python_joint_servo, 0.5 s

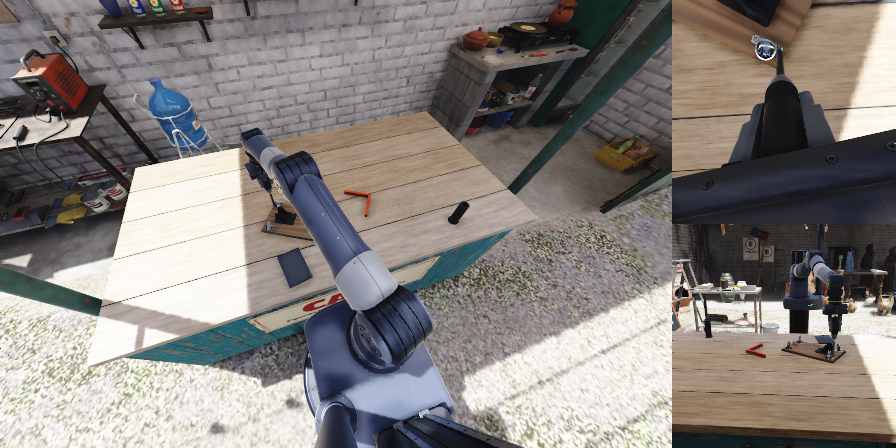R joints -16 79 22 0 70 1, 744 200 928, 15 4 -99, -26 97 0, 32. Torso joints 590. Base. Camera 10 132 1604, 54 -18 -82, -31 -95 0
arm.servo_j([-0.284, 1.381, 0.382, 0.000, 1.216, 0.018])
arm.gripper.move(0.032)
torso.move(0.590)
base.move(0.000, 0.000, 0.000)

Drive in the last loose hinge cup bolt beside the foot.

arm.servo_j([-0.286, 1.378, 0.399, -0.006, 1.197, 0.021])
arm.gripper.move(0.000)
